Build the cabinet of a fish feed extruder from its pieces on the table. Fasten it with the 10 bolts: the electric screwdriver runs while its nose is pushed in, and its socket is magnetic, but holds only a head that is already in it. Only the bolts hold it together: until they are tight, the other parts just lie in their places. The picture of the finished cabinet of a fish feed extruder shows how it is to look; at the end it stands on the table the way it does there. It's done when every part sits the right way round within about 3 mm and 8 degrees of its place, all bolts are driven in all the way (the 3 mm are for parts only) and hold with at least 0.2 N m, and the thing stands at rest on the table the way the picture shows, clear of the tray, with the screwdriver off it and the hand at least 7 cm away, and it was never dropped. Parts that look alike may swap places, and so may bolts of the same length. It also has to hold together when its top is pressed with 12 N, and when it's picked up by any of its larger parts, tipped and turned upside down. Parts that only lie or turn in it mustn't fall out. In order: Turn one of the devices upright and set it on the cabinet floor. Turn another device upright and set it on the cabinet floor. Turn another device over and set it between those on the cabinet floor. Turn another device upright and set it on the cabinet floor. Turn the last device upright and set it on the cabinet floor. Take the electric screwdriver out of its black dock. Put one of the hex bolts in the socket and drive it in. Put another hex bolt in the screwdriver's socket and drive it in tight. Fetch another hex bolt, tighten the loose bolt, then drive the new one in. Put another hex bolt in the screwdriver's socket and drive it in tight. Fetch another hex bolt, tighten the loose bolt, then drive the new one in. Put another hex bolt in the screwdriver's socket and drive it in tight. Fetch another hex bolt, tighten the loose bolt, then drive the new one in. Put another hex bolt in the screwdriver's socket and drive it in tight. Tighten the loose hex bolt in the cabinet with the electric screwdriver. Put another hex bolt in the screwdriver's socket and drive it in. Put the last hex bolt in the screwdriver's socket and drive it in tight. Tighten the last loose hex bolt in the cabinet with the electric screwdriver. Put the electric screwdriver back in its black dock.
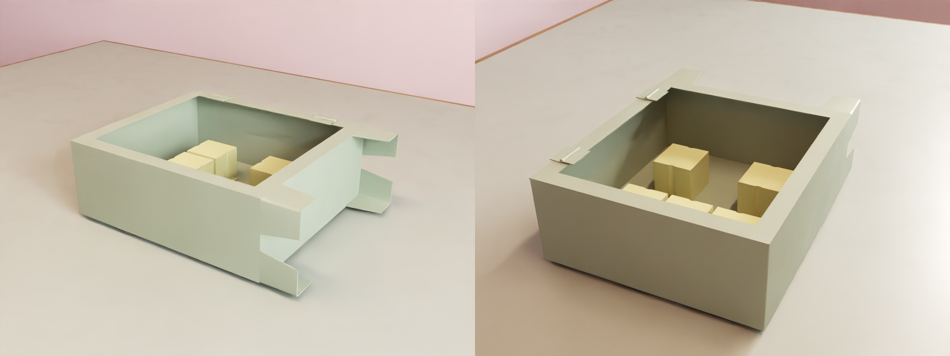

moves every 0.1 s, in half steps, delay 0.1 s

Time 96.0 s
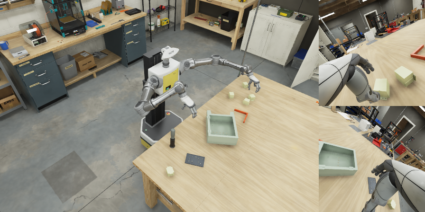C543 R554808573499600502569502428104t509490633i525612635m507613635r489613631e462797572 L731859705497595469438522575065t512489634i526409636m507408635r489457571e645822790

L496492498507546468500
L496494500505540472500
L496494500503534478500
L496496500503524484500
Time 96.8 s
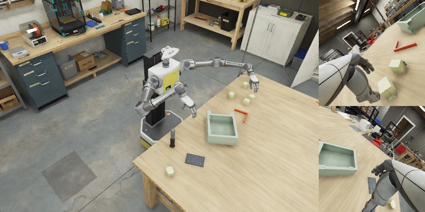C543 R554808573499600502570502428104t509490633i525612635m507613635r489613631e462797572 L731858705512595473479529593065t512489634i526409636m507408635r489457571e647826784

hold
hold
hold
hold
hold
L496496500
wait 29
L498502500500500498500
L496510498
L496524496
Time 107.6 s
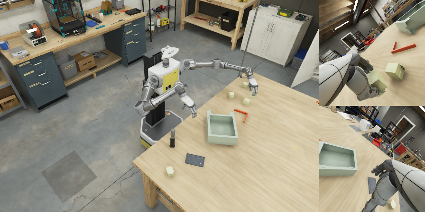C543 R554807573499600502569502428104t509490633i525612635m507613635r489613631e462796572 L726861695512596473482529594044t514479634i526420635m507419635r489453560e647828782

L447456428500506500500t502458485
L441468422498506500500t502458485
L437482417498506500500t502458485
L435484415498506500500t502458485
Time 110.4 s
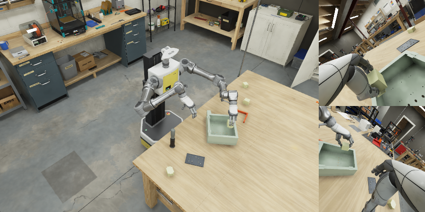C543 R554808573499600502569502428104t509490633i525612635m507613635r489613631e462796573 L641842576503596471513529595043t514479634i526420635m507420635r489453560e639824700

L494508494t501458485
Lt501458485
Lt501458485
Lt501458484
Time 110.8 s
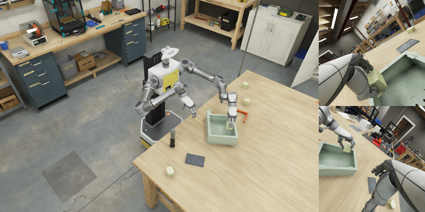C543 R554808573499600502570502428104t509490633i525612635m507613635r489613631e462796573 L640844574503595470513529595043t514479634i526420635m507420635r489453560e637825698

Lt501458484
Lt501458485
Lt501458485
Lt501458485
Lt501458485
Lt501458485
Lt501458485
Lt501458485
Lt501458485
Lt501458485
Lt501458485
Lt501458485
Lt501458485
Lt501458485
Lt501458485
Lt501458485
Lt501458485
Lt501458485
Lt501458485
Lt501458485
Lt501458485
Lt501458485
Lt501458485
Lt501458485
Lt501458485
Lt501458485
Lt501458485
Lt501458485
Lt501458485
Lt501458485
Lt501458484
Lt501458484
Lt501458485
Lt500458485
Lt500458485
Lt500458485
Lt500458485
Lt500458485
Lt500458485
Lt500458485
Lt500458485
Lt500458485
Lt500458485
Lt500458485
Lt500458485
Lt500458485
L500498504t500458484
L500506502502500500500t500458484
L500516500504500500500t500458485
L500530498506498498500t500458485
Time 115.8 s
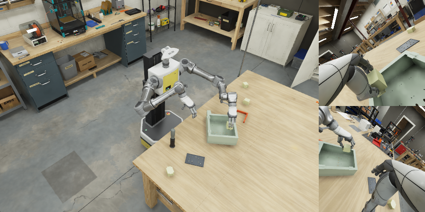C543 R554808573499600502570502428104t509490633i525612635m507613635r489613631e461796573 L640845574503596471513529595043t514479634i526420635m507420635r489453560e637825698

L502540496508498498500t500458485
L500552496t500458485i498520495
L496556496502500500500t500458485
L498560498t500458485
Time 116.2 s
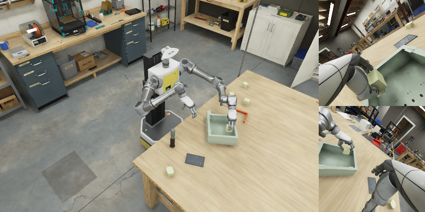C543 R554808573499600502569502428104t509490633i525612635m507613635r489613631e462796573 L640853573503597475513524596043t514479634i526420635m507420635r489453560e635828695

L500556498t500458484
L498552496t500458484
L496546494t500458485
L496536494t500458485
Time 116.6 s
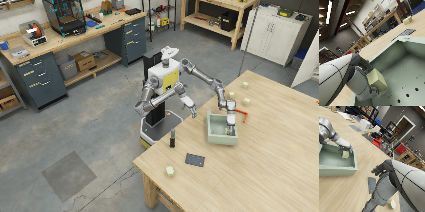C543 R554808573499600502570502428104t509490633i525612635m507613635r489613631e462796573 L640866571503597475513524596043t514479634i526420635m507420635r489453560e632834694

L498526498t500458485
L500518502t500458485
L500510504t500458485
Lt500458484
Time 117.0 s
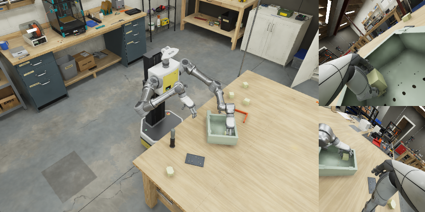C543 R554808573499600502569502428104t509490633i525612635m507613635r489613631e462796573 L640872570503597475513524596043t514479634i526420635m507420635r489453560e630837693

Lt500458484
Lt500458485
Lt500458485
Lt500458485
Lt500458484
Lt500458484
Lt500458485
Lt500458485
Lt500458485
Lt500458484
Lt500458484
Lt500458485
Lt500458485
Lt500458485
Lt500458484
Lt500458484
Lt500458485
Lt500458485
Lt500458484
Lt500458484
Lt500458484
Lt500458485
Lt500458485
Lt500458485
Lt500458484
Lt500458484
Lt500458485
Lt500458485
Lt500458485
Lt500458484
Lt500458484
Lt500458485
Lt500458485
Lt500458484
Lt500458484
Lt500458485
Lt499458485
Lt499458484
Lt499458484
Lt499458484
Lt499458485
Lt499458485
Lt499458484
Lt499458484
Lt499458485
Lt499458485
Lt499458484
Lt499458484
Lt499458484
Lt499458485
Lt499458485
L500500502500500498500t499458485
L500502502t499458484
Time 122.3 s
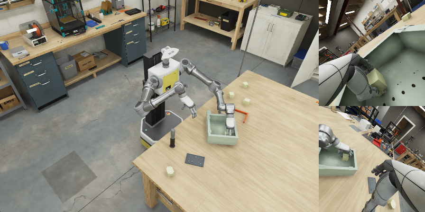C543 R554808573499600502570502428104t509490633i525612635m507613635r489613631e462796573 L640873570503597475513524596043t514479634i526420635m507420635r489453560e630838693

L500504504t499458484
L500504504500498500500t499458485
L500504504t499458485
L498504504t499458484
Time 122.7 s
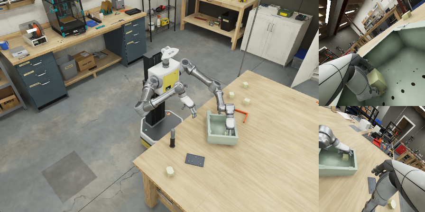C543 R554808573499600502570502428104t509490633i525612635m507613635r489613631e462796573 L640874570504597476512524596043t514479634i526420635m507419635r489453560e630838693

L498504504t499458484
L500504504t499458485
Lt499458485
Lt499458485
Lt499458485
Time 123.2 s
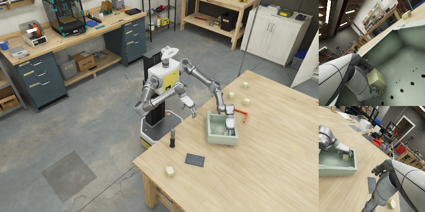C543 R554808573499600502570502428104t509490633i525612635m507613635r489613631e462796573 L640875570504597475512524596043t514479634i526420635m507419635r489453560e630839693

Lt499458485
Lt499458485
Lt499458485
Lt499458485
Lt499458485
Lt499458485
Lt499458485
Lt499458485
Lt499458485
Lt499458485
Lt499458485
Lt499458485
Lt499458485
Lt499458485
Lt499458485
Lt499458485
Lt499458485
Lt499458485
Lt499458484
Lt499458484
Lt499458485
Lt499458485
Lt499458485
Lt499458485
Lt499458485
Lt499458485
Lt499458485
Lt499458485
Lt499458485
Lt499458485
Lt499458485
Lt499458485
Lt499458485
Lt499458485
Lt499458485
Lt499458485
Lt499458485
Lt499458485
Lt499458485
Lt499458485
Lt499458485
Lt499458485
Lt499458485
Lt499458485
Lt499458485
Lt499458485
Lt499458485
Lt499458485
Lt499458485
Lt499458485
Lt499458485
Lt499458485
Lt499458485
Lt499458485
Lt499458485
Lt499458485
Lt499458485
Lt499458485
Lt499458485
Lt499458485
Lt499458485
Lt499458485
Lt499458485
Lt499458485
Lt499458485
Lt499458485
Lt499458485
Lt499458485
Lt499458485
Lt499458485
Lt499458485
Lt499458485
Lt499458485
Lt499458485
Lt498458485
Lt498458485
Lt498458485
Lt498458485
Lt498458485
Lt498458485
Lt498458485
Lt498458485
Lt498458485
Lt498458485
Lt498458485
Lt498458485
Lt498458485
Lt498458485
Lt498458485
Lt498458485
Lt498458485
Lt498458485
Lt498458485
Lt498458485
Lt498458485
Lt498458485
Lt498458485
Lt498458485
Lt498458485
Lt498458485
Lt498458485
Lt498458485
Lt498458485
Lt498458485
Lt498458485
Lt498458485
Lt498458485
Lt498458485
Lt498458485
Lt498458485
Lt498458485
Lt498458485
Lt498458485
Lt498458485
Lt498458485
Lt498458485
Lt498458485
Lt498458485
Lt498458485
Lt498458485
Lt498458485
Lt498458485
Lt498458485
Lt498458485
Lt498458485
Lt498458485
Lt498458485
Lt498458485
Lt498458485
Lt498458485
Lt498458485
Lt498458485
Lt498458485
Lt498458485
Lt498458485
Lt498458485
Lt498458485
Lt498458485
Lt498458485
Lt498458485
Lt498458485
Lt498458485
Lt498458485
Lt498458485
Lt498458485
Lt498458485
Lt498458485
Lt498458485
Lt498458485
Lt498458485
Lt498458485
Lt498458485
Lt498458485
Lt498458485
Lt498458485
Lt498458485
Lt498458485
Lt498458485
Lt498458485
Lt498458485
Lt498458485
Lt498458485
Lt498458485
Lt498458485
Lt498458485
Lt498458485
Lt498458485
Lt498458485
Lt498458485
Lt498458485
Lt498458485
Lt498458485
Lt498458485
Lt498458485
Lt498458485
Lt498458485
Lt498458485
Lt497458485
Lt497458485
Lt497458485
Lt497458485
Lt497458485
Lt497458485
Lt497458485
Lt497458485
Lt497458485
Lt497458485
Lt497458485
Lt497458485
Lt497458485
Lt497458485
Lt497458485
Lt497458485
Lt497458485
Lt497458485
Lt497458485
Lt497458485
Lt497458485
Lt497458485
Lt497458485
Lt497458485
Lt497458485
Lt497458485
Lt497458485
Lt497458485
Lt497458485
Lt497458485
Lt497460486i498519496m499520493
Lt496462486i498518496m499519493
Lt497480495i499509498m500510497
Lt500500501i499500500m500501500
Lt500501500i500499500m500499500
Li500499500
Lt500500499i500499500m500499500
hold
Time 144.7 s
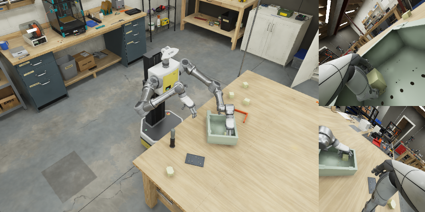C543 R554808573499600502570502428104t509490633i525612635m507613635r489613631e462796572 L640875570504597476512524596048t513482634i526417635m508417635r489453560e630839693

Lt499507500i500494500m500494500r500502504
Lt499506500m499493500r500503507
Lt500503501i500497500m499496500r500503507
Lt500498501i499501500m500501500r500501506
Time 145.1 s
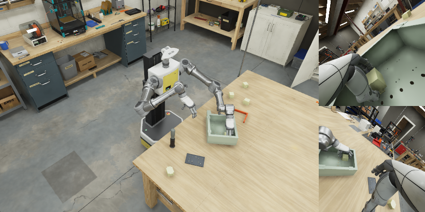C543 R554808573499600502570502428104t509490633i525612635m507613635r489613631e462796573 L640876570504597476512524596059t512487633i526412635m507411635r489456566e630839693

Lt500499500i499500500m500501500r500500504
L500492504m500501500
L500484504e500486496
L500474504r500500501
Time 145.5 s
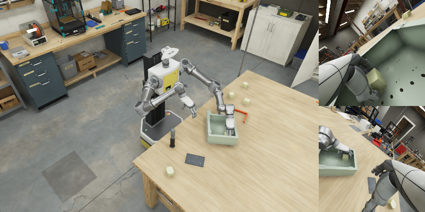C543 R554808573499600502570502428104t509490633i525612635m507613635r489613631e462796573 L640875570504597476512524596057t513486634i525412635m507412635r489456571e630839694

L500462508
L502452512
L503438514
L501430514
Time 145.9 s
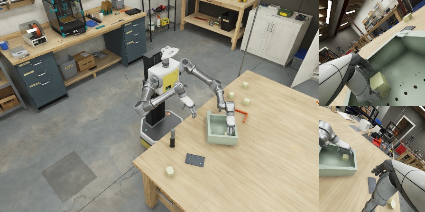C543 R554808573499600502569502428104t509490633i525612635m507613635r489613631e461796573 L641867571505597476512524596058t513486634i525412635m507412635r489456571e632835695

L501422514
L507422516502500500500
L517430523506500502500
L533444533508498504500
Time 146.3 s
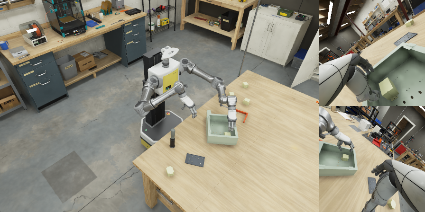C543 R554808573499600502570502428104t509490633i525612635m507613635r489613631e461796573 L642852574505597476512523597058t513486634i525412635m507412635r489456571e635828696

L548464548512496504500
L561484563516496507500
L567496573518496509500t500501500m500499500e521472527
L567502579518496509500
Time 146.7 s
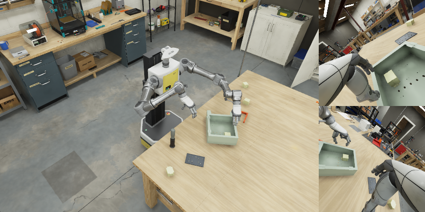C543 R554808573499600502570502428104t509490633i525612635m507613635r489613631e461796572 L652846584501599485509515599058t513486634i525412635m507412635r489456571e639821700

L567504583518496509500i500499500
L562506587518496511500
L558508590517496513500
L554510592517498513500
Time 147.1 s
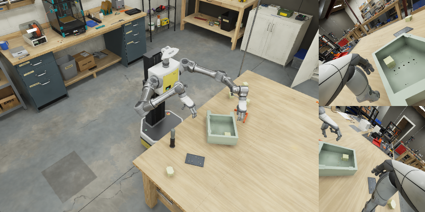C543 R554808573499600502570502428104t509490633i525612635m507613635r489613631e461796573 L665847602494600497505503600059t512487634i525411635m507411635r489456571e644818708

L552512594515498513500
L550510596513498515500
L546508598513498515500t500501500i500499500m500499500e514490541
Re508506498 L542512600511498514500
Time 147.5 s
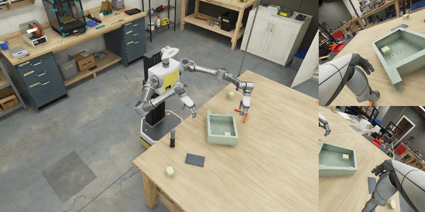C543 R554808573499600502570502428104t509490633i525612635m507613635r489613631e461796573 L676849621485599507504494600059t512487634i525411635m507411635r489456571e648817718

L538514602511498516500
L534514601509500516500
L532508603507500516500t500501500m500499500e510496546
Re504502498 L528510605507500516500
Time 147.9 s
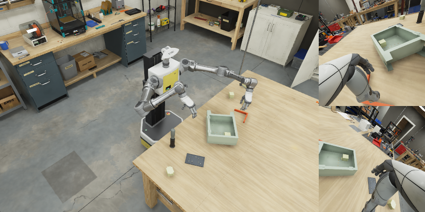C543 R554808573499600502570502428104t509490633i525612635m507613635r489613631e462797572 L683852642475596513504487599061t512488634i525410635m507411635r489456571e651818729

L526510605505500518500i500499500
L524516605503500518500e506506550
L522512605501500518500
L518516609499498518500
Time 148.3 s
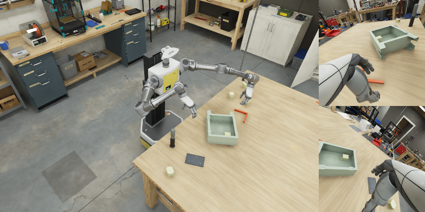C543 R554808573499600502570502428104t509490633i525612635m507613635r489613631e462797572 L689854663463592516506486599062t512488634i525410635m507410635r489456571e653818742

L514514609497498518500t500501500m500499500
L514514609495500518500
L512514609493500518500i500499500
L508514608491500518500
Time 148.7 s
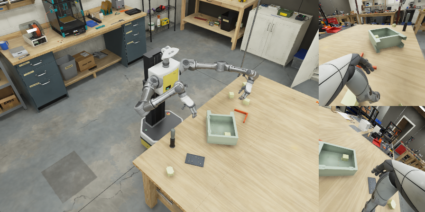C543 R554808573499600502570502428104t509490633i525612635m507613635r489613631e462797572 L691856683454588513507489599063t512489634i525410635m507409635r489456571e653820756

L504514602491500516500
L502512588492500512500
L501510568492500510500t500501500m500499500
L498506546494500506500
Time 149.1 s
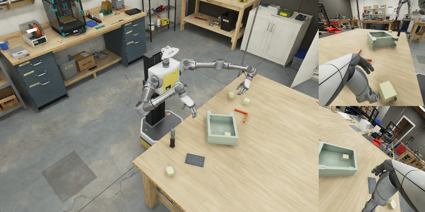C543 R554808573499600502570502428104t509490633i525612635m507613635r489613631e462797572 L693859703445583507507496600064t512489634i525409635m507409635r489456571e651823769

L497504524498500504500
L498500510
hold
L496496500500500500500
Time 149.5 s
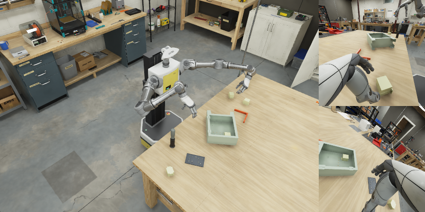C543 R554808573499600502569502428104t509490633i525612635m507613635r489613631e462797572 L693860709442581505507499600065t512490634i525409635m507408635r489456571e650824772

L496498500
hold
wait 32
L494500500e502496498
L490506500
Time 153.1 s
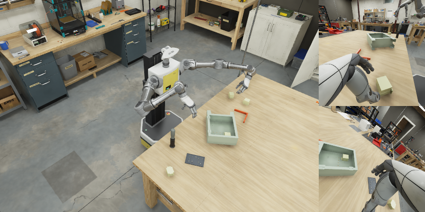C543 R554808573499600502570502428104t509490633i525612635m507613635r489613631e462797572 L693860709442581505507499600065t512490634i525409635m507408635r489456571e650824772

L482514499
L474526499
L470536501498500500500
L468542503
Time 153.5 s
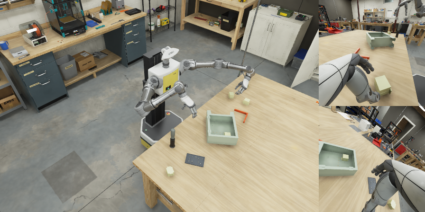C543 R554808573499600502570502428104t509490633i525612635m507613635r489613631e462797572 L690863709442581505507499600065t512490634i525409635m507408635r489456571e650824776

L470542503
L472536501
L478528499
L484518499
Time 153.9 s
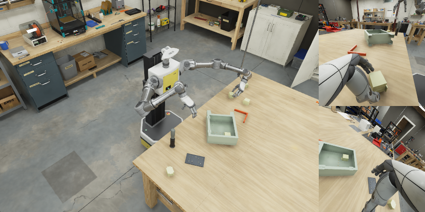C543 R554808573499600502570502428104t509490633i525612635m507613635r489613631e462797572 L684872709442581505507500600065t512490634i525409635m507408635r489456571e647829781

L490510500
hold
hold
hold
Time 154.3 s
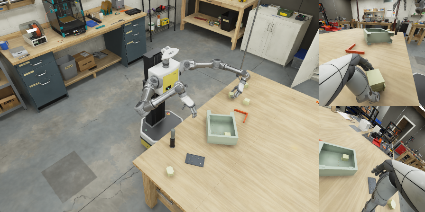C543 R554808573499600502570502428104t509490633i525612635m507613635r489613631e462797572 L682875709442581504507500600065t512490634i525409635m507408635r489456571e647830783

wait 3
Lt500497500i500502500m500502500
Lt501493500i500506500m500506500
Lt502490500i500509500m500509500
Lt502490500i500510500m500510500
Lt502490501i500510500m500511500
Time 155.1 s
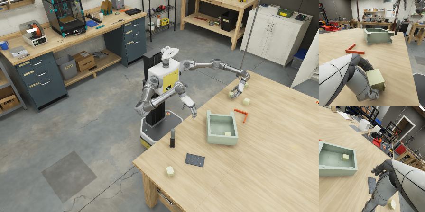C543 R554808573499600502570502428104t509490633i525612635m507613635r489613631e462797572 L682875709442581504507500600049t513482634i525416635m507416635r489456571e647830783

Lt501493500i500501500
Lt501484497i499507499m500506498r500500498
Lt503468490i498515496m499513494r500500497
Lt504460485i498521494m499519492r500500497
